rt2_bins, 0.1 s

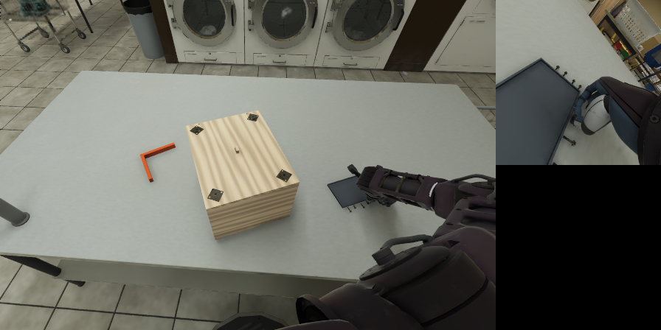R 290 -580 -1, 0 1 -100, -15 -99 -1, 0, tips 15 35 90, 16 45 91, 6 37 55, -8 35 50, -18 34 45. Base. Head -26 51. Camera 118 -36 684, 56 -27 -78, -44 -90 0

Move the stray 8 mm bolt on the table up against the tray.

0 128 128 128 128 128 128 255 128 127 127 128 130 129 128 128 128 128 128 128 128 128 128 128 128 128 128 128
